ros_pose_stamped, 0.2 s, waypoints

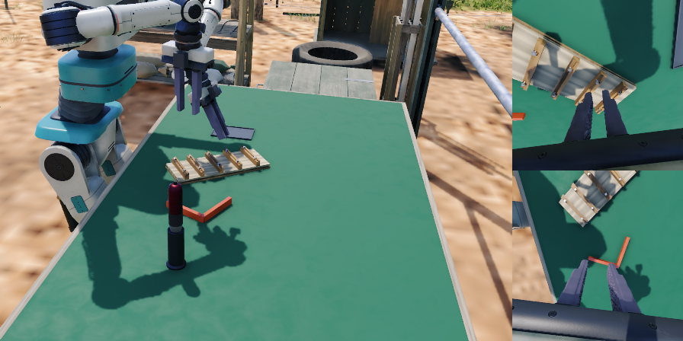R 407 -313 1044, 0 1 -100, 95 -31 0, 35. L 457 -43 854, 46 -10 -88, 23 97 0, 18. Base. Camera 729 -1654 1598, -9 88 -47, 99 13 6
right_pose: {position: {x: 0.4068, y: -0.3134, z: 1.0444}, orientation: {x: -0.809, y: -0.588, z: -0.004, w: 0.004}}
right_gripper: {position: 0.0350}
left_pose: {position: {x: 0.4567, y: -0.0426, z: 0.8536}, orientation: {x: 0.113, y: 0.964, z: -0.026, w: 0.239}}
left_gripper: {position: 0.0180}
base: {forward: 0.0000, left: 0.0000, turn_left: 0.000}

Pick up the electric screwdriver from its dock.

right_pose: {position: {x: 0.4122, y: -0.3549, z: 1.0423}, orientation: {x: -0.850, y: -0.527, z: 0.000, w: -0.001}}
right_gripper: {position: 0.0410}
left_pose: {position: {x: 0.4539, y: -0.0438, z: 0.8579}, orientation: {x: 0.185, y: 0.960, z: -0.039, w: 0.207}}
left_gripper: {position: 0.0090}
